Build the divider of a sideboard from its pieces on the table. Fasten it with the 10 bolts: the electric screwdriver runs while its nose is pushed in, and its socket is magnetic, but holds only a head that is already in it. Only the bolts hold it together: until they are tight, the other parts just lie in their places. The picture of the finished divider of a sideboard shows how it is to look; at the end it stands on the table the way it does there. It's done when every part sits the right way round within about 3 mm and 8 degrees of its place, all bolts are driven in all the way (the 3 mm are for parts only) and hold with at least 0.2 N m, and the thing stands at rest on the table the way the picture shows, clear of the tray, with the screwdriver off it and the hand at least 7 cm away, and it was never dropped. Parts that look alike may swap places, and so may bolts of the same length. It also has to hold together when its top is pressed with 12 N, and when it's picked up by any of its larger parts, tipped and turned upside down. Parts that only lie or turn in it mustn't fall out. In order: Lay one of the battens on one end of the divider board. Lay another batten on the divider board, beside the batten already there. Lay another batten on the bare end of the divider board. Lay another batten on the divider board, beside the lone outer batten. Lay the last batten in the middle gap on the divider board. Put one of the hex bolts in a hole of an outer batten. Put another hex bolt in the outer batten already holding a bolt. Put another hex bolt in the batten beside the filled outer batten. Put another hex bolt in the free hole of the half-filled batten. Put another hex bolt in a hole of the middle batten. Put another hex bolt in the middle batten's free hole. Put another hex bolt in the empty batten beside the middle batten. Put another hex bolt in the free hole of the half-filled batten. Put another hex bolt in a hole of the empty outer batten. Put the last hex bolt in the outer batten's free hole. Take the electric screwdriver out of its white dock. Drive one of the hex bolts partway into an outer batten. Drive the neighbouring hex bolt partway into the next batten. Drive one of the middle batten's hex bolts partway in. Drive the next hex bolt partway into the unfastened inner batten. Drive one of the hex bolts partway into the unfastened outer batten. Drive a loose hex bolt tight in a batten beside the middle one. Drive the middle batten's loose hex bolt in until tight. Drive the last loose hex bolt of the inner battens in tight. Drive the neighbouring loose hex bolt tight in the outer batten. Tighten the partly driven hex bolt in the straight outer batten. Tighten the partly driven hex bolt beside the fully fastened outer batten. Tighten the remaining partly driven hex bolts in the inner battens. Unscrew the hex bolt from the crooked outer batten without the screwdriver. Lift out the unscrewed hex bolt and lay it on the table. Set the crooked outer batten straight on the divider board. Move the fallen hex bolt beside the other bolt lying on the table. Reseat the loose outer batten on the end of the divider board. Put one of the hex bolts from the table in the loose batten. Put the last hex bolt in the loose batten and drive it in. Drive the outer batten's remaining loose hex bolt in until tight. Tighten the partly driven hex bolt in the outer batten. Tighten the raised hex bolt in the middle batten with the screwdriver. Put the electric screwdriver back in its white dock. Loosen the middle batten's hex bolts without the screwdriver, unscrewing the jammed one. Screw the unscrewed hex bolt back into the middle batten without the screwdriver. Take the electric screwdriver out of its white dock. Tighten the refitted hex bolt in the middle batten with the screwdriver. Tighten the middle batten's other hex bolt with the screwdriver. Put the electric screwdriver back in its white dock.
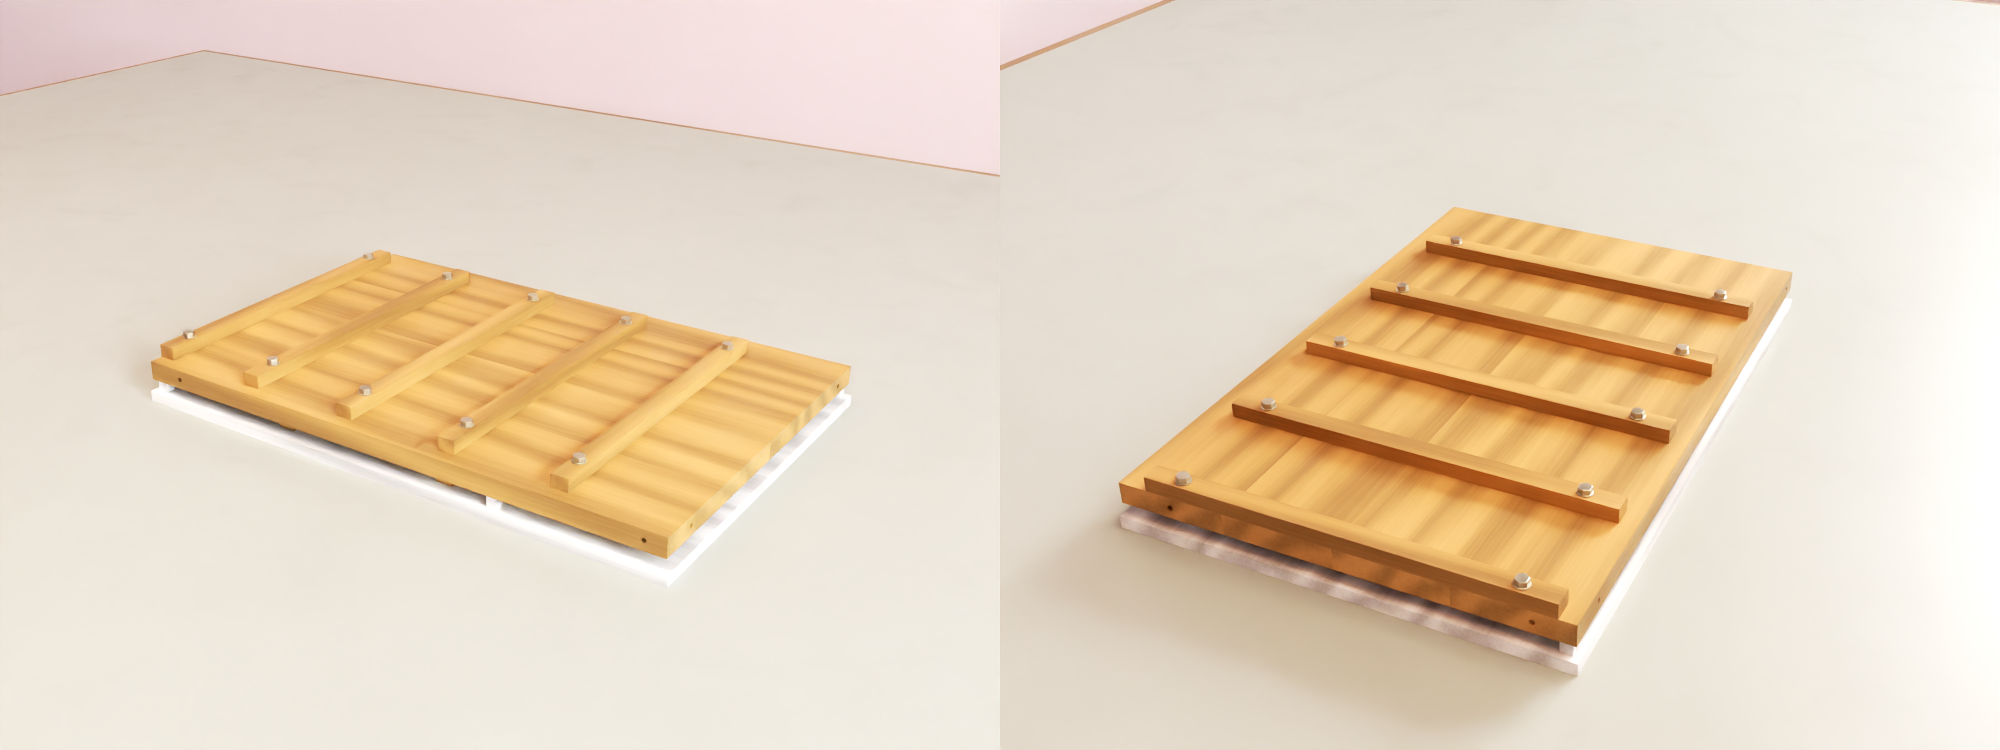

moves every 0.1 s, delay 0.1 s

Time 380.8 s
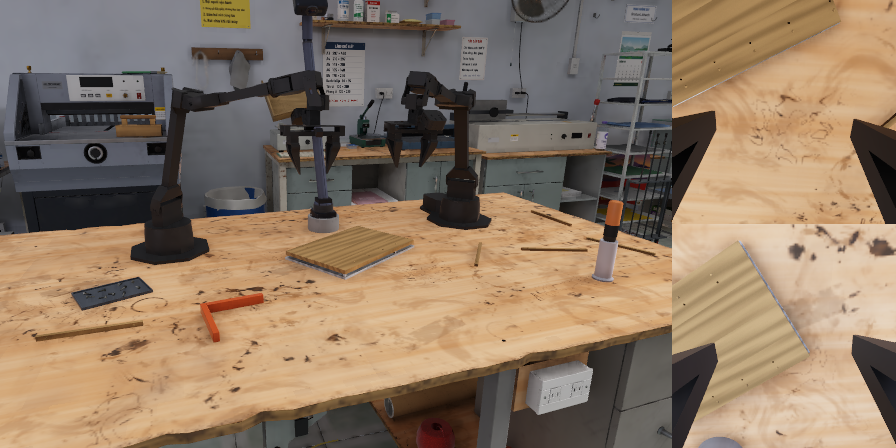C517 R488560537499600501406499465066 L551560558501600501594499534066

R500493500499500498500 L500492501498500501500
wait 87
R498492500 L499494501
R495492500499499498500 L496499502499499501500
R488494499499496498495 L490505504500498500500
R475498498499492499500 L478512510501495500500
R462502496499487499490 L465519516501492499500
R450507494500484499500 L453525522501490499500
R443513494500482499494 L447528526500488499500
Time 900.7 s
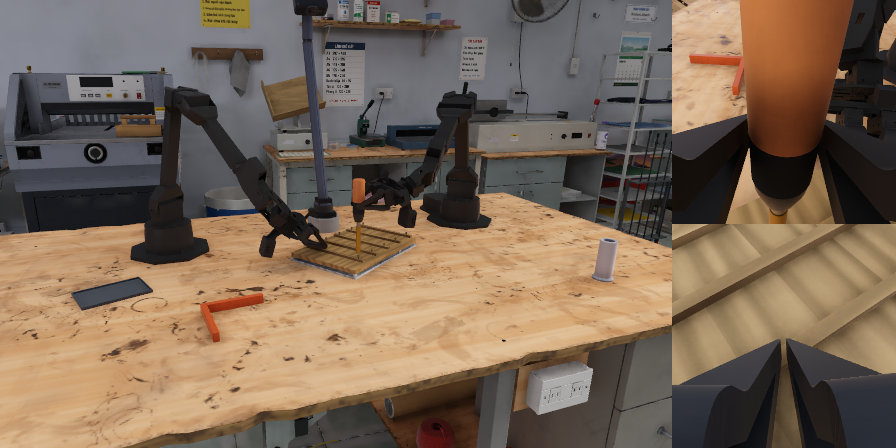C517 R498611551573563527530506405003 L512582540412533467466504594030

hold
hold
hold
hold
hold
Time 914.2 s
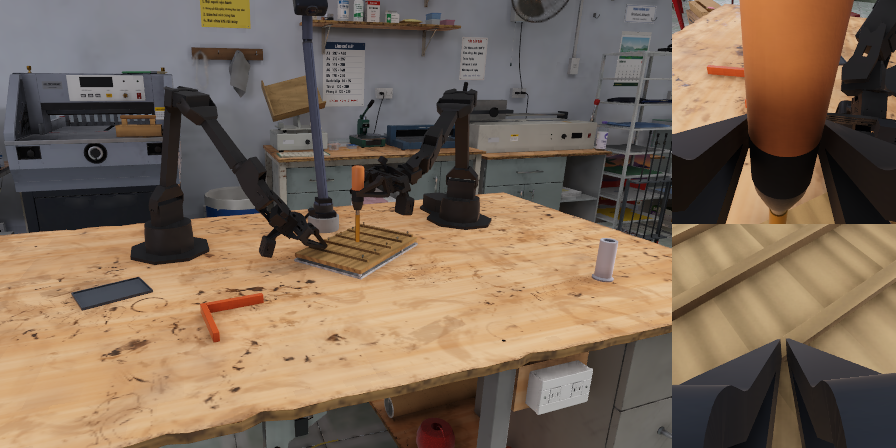C517 R498611551573563527530506405003 L511574539414533460459505591030

hold
hold
hold
hold
hold
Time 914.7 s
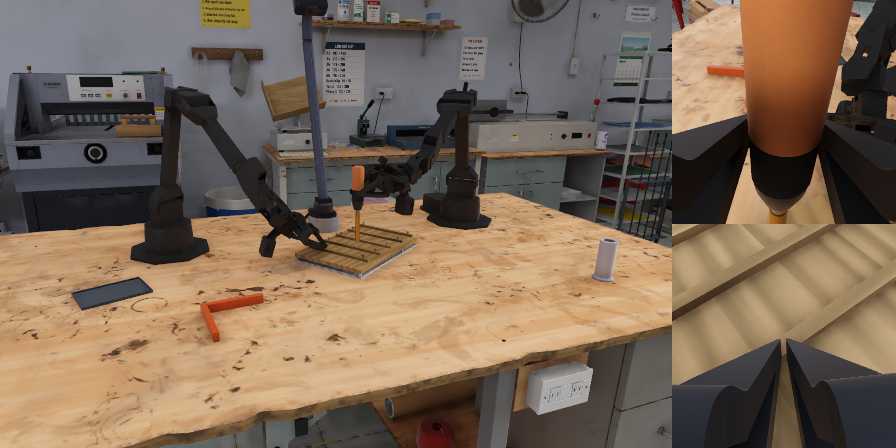C517 R498611551573563527530506405003 L511574539414533460459505591030

hold
hold
hold
hold
hold
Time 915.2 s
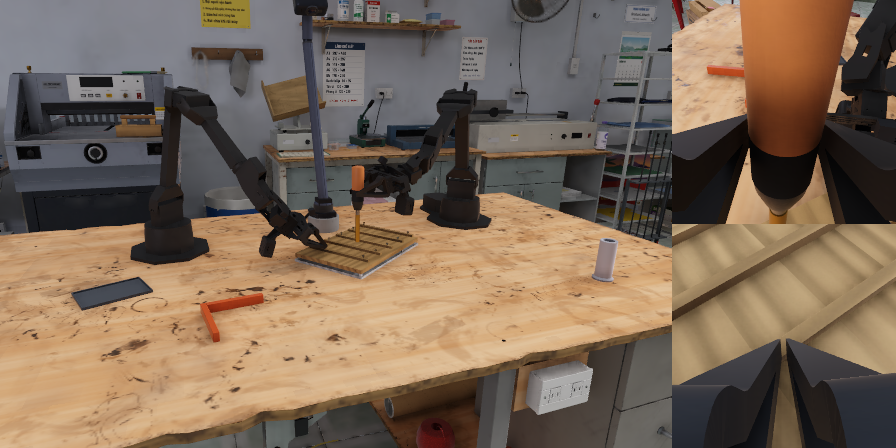C517 R498611551573563527530506405003 L511574539414533460459505591030

hold
hold
hold
hold
hold
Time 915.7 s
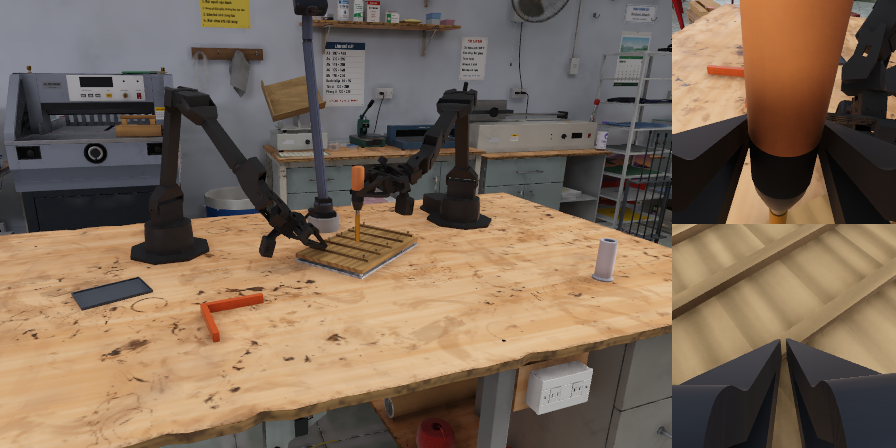C517 R498611551573563527530506405003 L511574539414533460459505591030

hold
hold
hold
hold
hold
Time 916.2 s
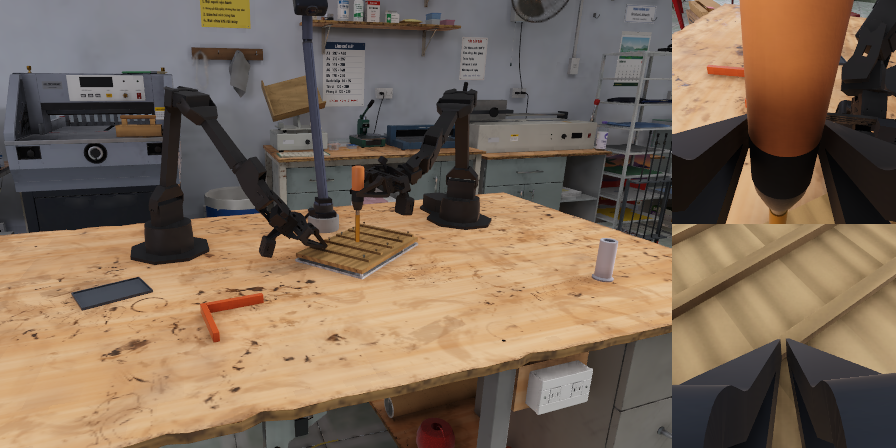C517 R498611551573563527530506405003 L511574539414533460459505591030

hold
hold
hold
hold
hold
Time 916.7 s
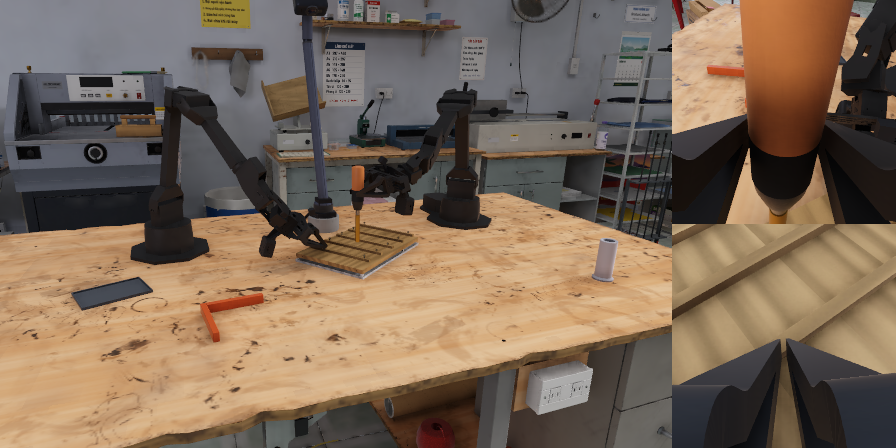C517 R498611551573563527530506405003 L511574539414533460459505591030

hold
hold
hold
hold
hold
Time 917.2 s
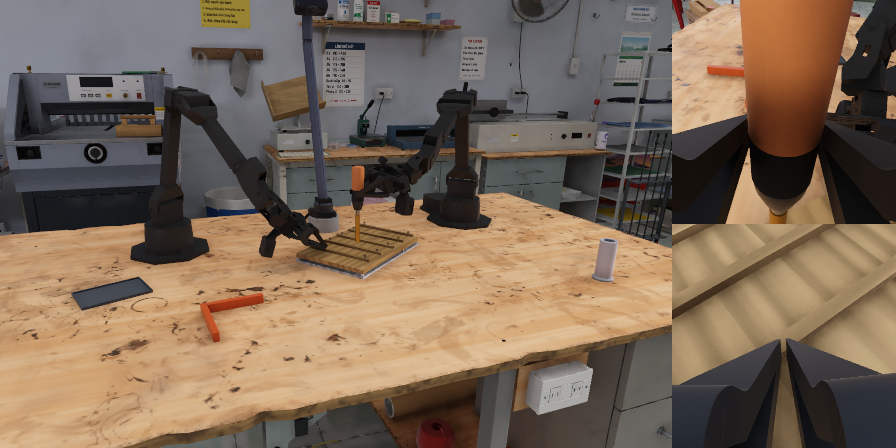C517 R498611551573563527530506405003 L511574539414533460459505591030

hold
hold
hold
hold
hold
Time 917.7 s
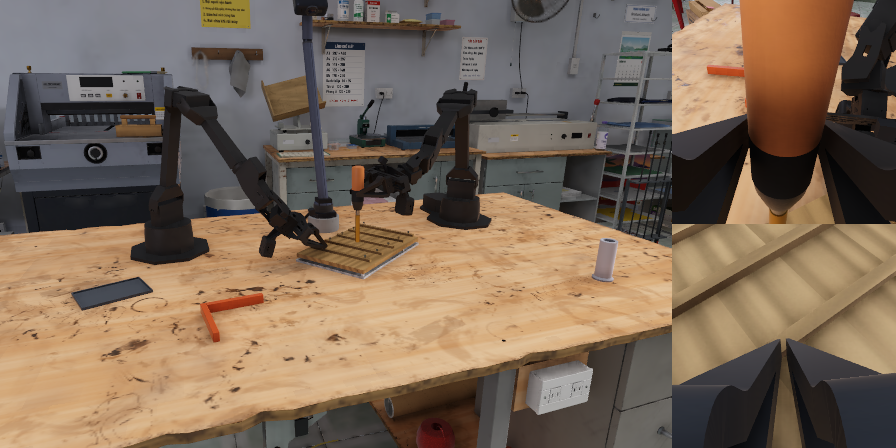C517 R498611551573563527530506405003 L511574539414533460459505591030

hold
hold
hold
hold
hold
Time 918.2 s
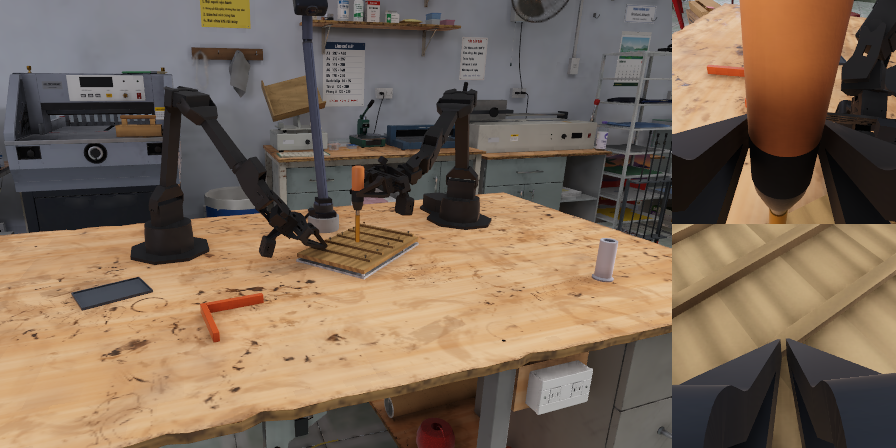C517 R498611551573563527530506405003 L511574539414533460459505591030

hold
hold
hold
hold
hold
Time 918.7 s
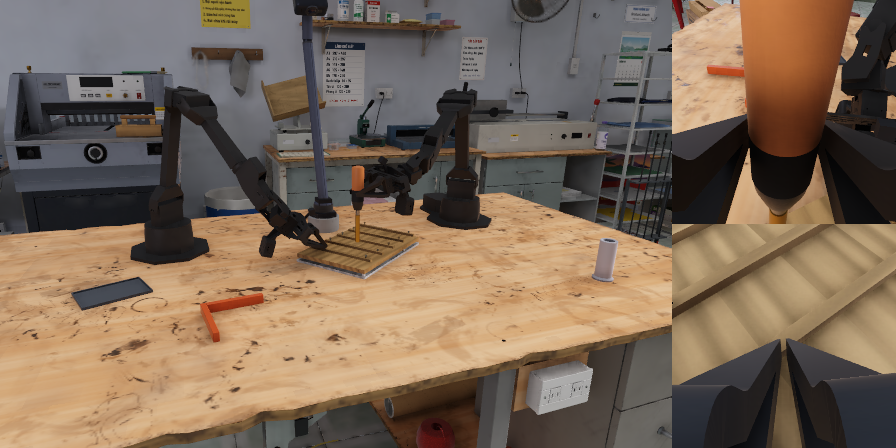C517 R498611551573563527530506405003 L511574539414533460459505591030

hold
hold
hold
hold
hold
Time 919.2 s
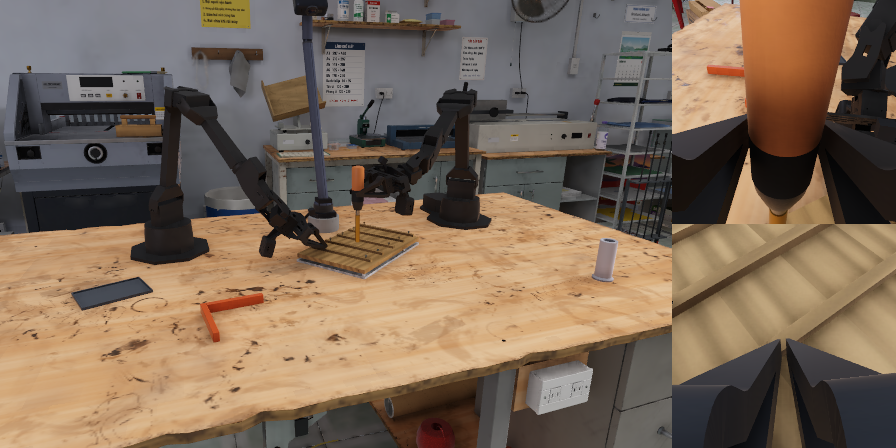C517 R498611551573563527530506405003 L511574539414533460459505591030

hold
hold
hold
hold
hold
